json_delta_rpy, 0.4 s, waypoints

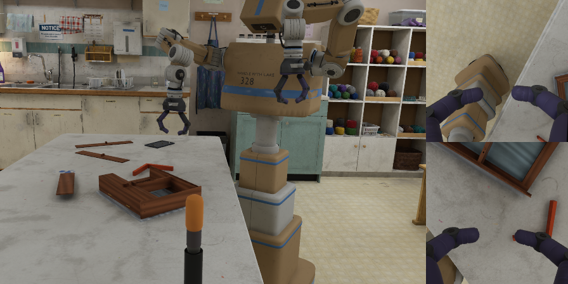R 441 -215 198, 1 -4 -100, 16 -99 4, 41, tips 0 -29 130, 0 28 131. L 414 245 357, -1 5 -100, 84 -53 -4, 32, tips 0 25 131, 0 -24 131. Base. Camera 1614 636 506, -85 -48 -23, -50 86 3

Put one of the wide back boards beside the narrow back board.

{"right": {"position": {"x": 0.9, "y": 0.7, "z": -0.3}, "rotation": {"roll": -0.1, "pitch": 0.0, "yaw": 0.0}, "thumb": {"thumb_x": 0.0, "thumb_y": 0.1, "thumb_z": 0.0}, "index": {"index_x": 0.0, "index_y": 0.0, "index_z": 0.1}}, "left": {"position": {"x": 1.0, "y": 0.9, "z": -0.7}, "rotation": {"roll": -0.1, "pitch": 0.0, "yaw": 0.0}, "thumb": {"thumb_x": 0.0, "thumb_y": -0.1, "thumb_z": 0.0}, "index": {"index_x": 0.0, "index_y": -0.3, "index_z": 0.2}}, "base": {"forward": -50.7, "left": -51.5, "turn_left": 4.9}}
